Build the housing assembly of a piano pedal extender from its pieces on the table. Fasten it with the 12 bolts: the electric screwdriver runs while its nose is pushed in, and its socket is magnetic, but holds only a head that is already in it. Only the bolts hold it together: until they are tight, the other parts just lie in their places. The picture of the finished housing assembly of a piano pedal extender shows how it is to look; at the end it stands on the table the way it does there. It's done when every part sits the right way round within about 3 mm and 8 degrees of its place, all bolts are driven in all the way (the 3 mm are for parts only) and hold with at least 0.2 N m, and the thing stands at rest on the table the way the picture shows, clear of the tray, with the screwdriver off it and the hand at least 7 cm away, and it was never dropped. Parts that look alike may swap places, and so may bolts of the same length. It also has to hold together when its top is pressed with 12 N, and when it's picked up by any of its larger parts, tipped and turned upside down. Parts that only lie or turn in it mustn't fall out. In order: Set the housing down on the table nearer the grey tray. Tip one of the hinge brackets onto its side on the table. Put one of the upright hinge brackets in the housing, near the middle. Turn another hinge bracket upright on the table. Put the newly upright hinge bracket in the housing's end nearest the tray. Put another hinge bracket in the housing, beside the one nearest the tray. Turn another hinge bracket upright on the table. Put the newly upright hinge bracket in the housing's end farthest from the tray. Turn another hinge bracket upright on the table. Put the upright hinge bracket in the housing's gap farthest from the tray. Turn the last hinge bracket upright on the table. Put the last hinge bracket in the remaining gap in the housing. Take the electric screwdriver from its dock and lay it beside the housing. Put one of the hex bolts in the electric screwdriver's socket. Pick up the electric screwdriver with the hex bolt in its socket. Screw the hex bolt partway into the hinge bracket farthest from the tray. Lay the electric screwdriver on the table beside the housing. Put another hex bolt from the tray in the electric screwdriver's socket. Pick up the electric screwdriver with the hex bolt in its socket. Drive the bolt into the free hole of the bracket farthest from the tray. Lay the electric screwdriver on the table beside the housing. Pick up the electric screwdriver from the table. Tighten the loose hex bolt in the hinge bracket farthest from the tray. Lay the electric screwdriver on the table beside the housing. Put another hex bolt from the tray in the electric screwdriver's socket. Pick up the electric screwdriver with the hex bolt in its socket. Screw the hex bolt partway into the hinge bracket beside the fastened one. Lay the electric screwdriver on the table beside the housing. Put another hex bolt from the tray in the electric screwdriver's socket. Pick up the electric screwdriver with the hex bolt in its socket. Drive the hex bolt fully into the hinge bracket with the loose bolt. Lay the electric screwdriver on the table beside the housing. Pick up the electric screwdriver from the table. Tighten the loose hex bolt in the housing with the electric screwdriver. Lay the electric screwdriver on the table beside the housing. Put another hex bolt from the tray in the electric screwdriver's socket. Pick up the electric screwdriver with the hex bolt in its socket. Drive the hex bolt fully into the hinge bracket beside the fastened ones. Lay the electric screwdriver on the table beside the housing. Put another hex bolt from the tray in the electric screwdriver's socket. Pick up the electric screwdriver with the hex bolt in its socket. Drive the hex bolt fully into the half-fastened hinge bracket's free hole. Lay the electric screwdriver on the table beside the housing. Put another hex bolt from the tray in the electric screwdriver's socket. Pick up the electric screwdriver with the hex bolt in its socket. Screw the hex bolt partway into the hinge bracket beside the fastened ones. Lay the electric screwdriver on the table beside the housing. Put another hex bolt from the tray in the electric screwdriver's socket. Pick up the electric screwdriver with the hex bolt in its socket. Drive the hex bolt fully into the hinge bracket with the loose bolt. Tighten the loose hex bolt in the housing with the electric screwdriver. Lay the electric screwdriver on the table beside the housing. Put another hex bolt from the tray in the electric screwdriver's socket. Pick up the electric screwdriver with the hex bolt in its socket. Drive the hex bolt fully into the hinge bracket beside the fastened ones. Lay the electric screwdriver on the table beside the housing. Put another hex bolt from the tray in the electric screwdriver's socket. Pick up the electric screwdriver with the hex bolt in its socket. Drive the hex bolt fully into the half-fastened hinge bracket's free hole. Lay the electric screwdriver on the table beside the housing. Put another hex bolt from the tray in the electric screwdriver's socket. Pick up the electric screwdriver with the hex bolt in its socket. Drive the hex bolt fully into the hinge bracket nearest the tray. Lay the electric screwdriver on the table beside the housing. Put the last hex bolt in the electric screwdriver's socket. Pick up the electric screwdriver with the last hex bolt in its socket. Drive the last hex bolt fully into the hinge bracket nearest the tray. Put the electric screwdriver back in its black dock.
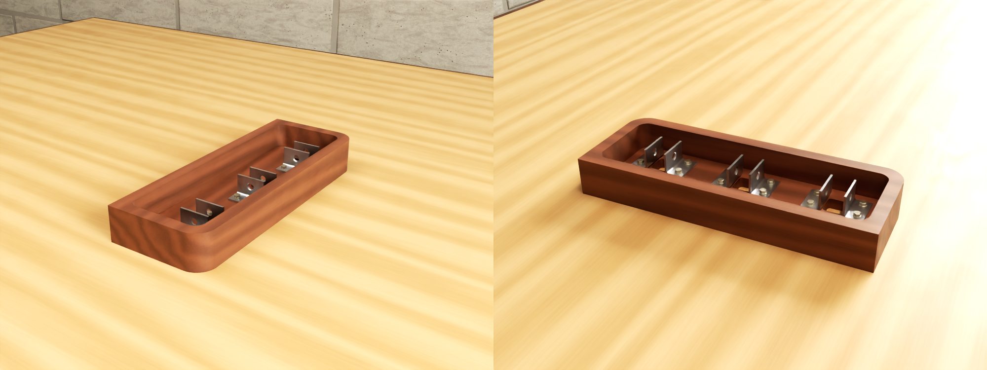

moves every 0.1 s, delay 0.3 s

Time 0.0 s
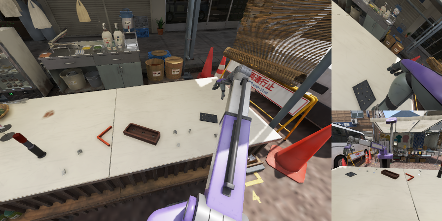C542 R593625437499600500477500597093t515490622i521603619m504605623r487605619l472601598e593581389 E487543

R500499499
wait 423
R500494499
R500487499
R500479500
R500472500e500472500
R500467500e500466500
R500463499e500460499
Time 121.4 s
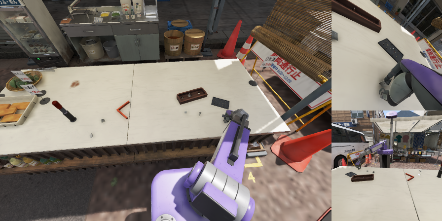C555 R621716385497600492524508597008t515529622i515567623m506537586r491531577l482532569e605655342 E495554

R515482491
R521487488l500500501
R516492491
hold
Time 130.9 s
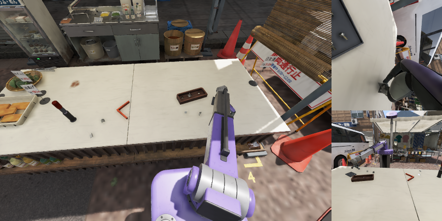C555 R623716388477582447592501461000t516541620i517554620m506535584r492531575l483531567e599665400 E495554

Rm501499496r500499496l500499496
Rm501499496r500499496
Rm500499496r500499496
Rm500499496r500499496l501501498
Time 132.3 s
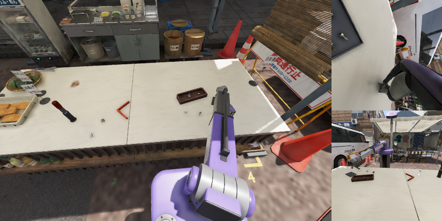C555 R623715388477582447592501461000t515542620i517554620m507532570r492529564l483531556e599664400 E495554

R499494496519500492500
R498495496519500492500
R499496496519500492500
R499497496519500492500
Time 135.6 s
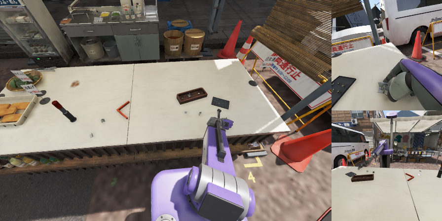C555 R623717386529567568592501461000t515539621i517557621m507533570r492529564l483531556e575672340 E495554

Rt500497501i499503501m500501505l500500506
Rt500494501i499505501m500503508r499502506l500500505
Ri499505501l500500504
Rr500501503l499502506
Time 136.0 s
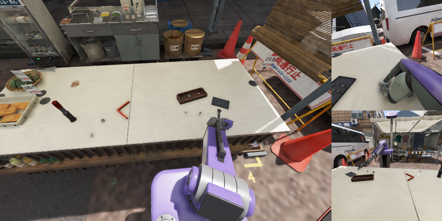C555 R623717386529567568592501461000t515535621i516561622m507534579r492529572l483531563e575672340 E495554

Rm499501503
Rl500501502
Rl500500502
hold
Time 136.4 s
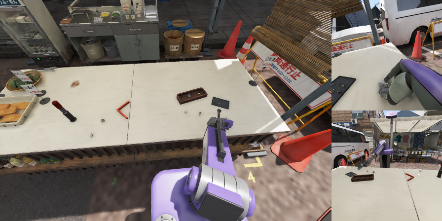C555 R623717386529567568592501461006t515530622i515566623m507536586r491531577l482531568e575672340 E495554

hold
R500499500
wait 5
R500499499
R500495498
R500489497
R500484497
R499482497
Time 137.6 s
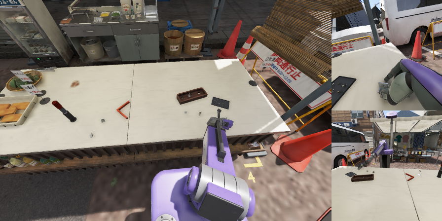C555 R623717386529567568592501461007t515530622i515566623m506536587r491531578l482532571e574672340 E495554

R499486498
hold
hold
hold
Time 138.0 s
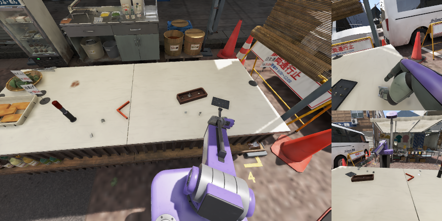C555 R623711385529567568592501461007t515530622i515566623m506536587r491531578l482532571e574668339 E495554

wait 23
Rt500499500i500501500
Rt500494501i500508501m500503504
Rt500481502i502520500m499513521
Rt500471501i505530498m499540534
Rt501470500i507528497m500560531
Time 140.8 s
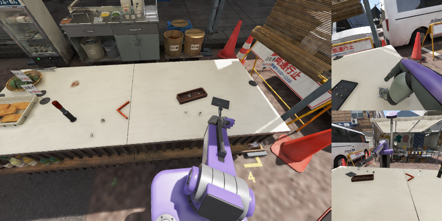C555 R623710385529567568592501461007t515529622i515566623m506536587r491531578l482532571e574666339 E495554

Rt501478498i506520496m501549517
Rt500487498i504510498m502530503
Rm501515499
hold
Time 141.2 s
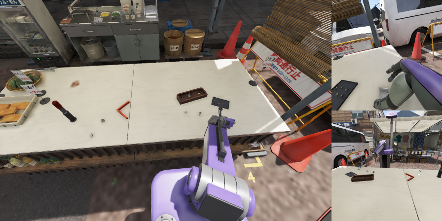C555 R623710385529567568592501461075t515499624i521597621m505582623r491531578l482532571e574666339 E495554

hold
hold
hold
hold
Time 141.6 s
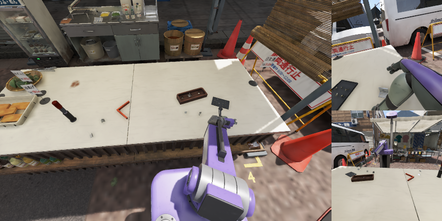C555 R623710385529567568592501461093t515490622i523603619m506605623r491531578l482532571e574666339 E495554

hold
R502498503498496501500t500504500i500497501m500496500
R505497506494490502500t500507500i500494502m500493500
R507495510490482503500t500510500i500491503m500490500
R509494512486475503500t500511500i500490503m500489500
R509493513484471502500t500511500i500489502m500489500
R510492512482468501500t500511500i500489501m500489500
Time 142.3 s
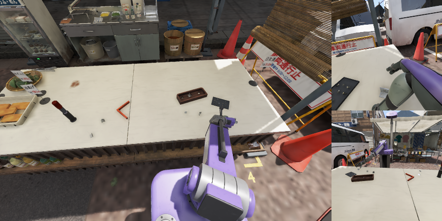C555 R624710386522571567595501468090t515495622i523600620m506600623r491531578l482532571e576665339 E495554

R509491512482467499500t500510500i500489501m500489500
R508491512482467497500t500507500i500489500m500488500
R506491512483467495500t500506500i500489500m500488500
R505492511483467493500t500505500i500491500m500488500
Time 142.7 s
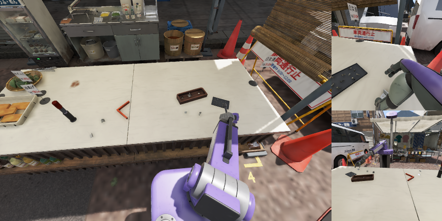C555 R626708391496584553600501506063t515508622i523586623m506587623r491531578l482532571e587658339 E495554

R504492511483466491500t500506500i500491500m500489500
R504492512484466489500t500507500i500490500m500489500
R504491512485467488500t500508500i500493500m500494500
R503490511487467486500t500508500i500493500m500495500
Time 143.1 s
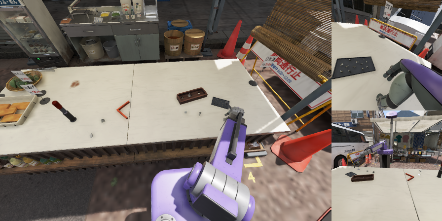C555 R628706394484595529588500547042t515516622i523574623m506572623r491531578l482532571e598652343 E495554

R500492508490466488500t500509500
R498495503494465491500t500505500
R498499499498464495500t500506500
R498502497500463498500t500503499i500498500m500499499l501501500
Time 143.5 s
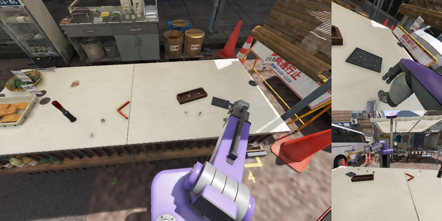C555 R629702398493600505560500580024t515525622i523564623m506563623r491531578l482532571e604647350 E495554

R499505497500462500500t501508497i500496499m500496498r500500498l501500498
R499505498500462500500t500502500i501500500m500500499r499500500l500501500
R499505498500462501500i500501500m500501500r499500500
R499505498500462501500t499499501m500502501r500500501
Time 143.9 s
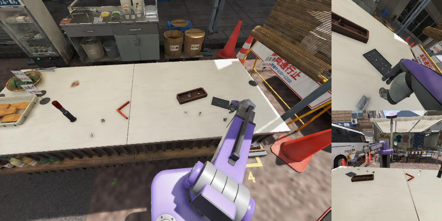C555 R628702398499600500517500599016t515531622i523562623m506562623r491531578l482532570e611646350 E495554

R499506497500462501500l501500501
R499505498500462501500
R499505497500462501500
R499506497499462501500
